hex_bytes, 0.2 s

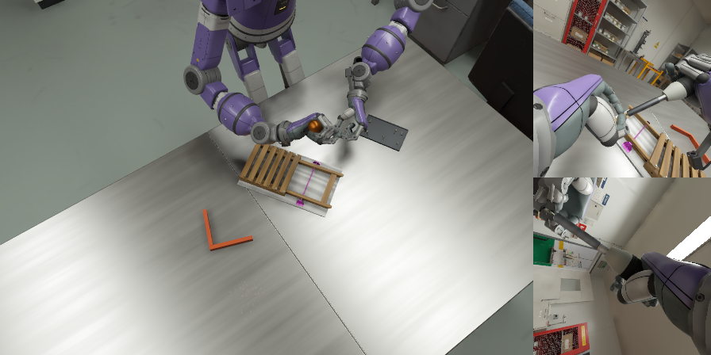R 166 870 546, 68 -9 -73, 57 -56 60, 0, tips 35 63 103, 20 37 70, 5 35 69, -9 32 63. L 196 995 641, -71 41 -57, -60 7 80, 0, tips 18 -39 106, 19 -55 108, 6 -45 63, -10 -43 56. Base. Camera 1100, -3 89 45, 100 3 0

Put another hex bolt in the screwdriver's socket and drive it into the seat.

7A77FB7FF800800800FFF800800800800800800800800800800800800801805782800800800FBA7F383E8017F37C680180080F849800808836800800800
